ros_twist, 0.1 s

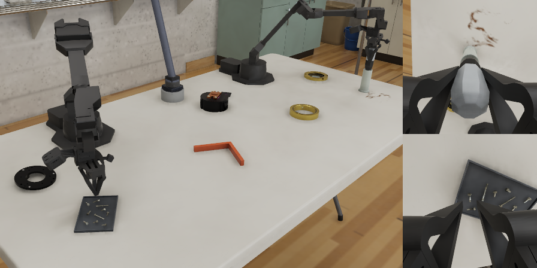R 431 -658 44, 0 0 -100, 96 -27 0, 21. L 521 719 154, -2 0 -100, 25 -97 0, 33. Camera 1310 -1138 703, -63 63 -45, 70 71 2

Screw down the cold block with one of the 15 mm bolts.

right_twist: {linear: {x: 0.001, y: -0.001, z: -0.042}, angular: {x: 0.00, y: 0.00, z: 0.00}}
right_gripper: {position: 0.010}
left_twist: {linear: {x: 0.000, y: 0.000, z: 0.000}, angular: {x: 0.00, y: 0.00, z: 0.00}}
left_gripper: {position: 0.029}
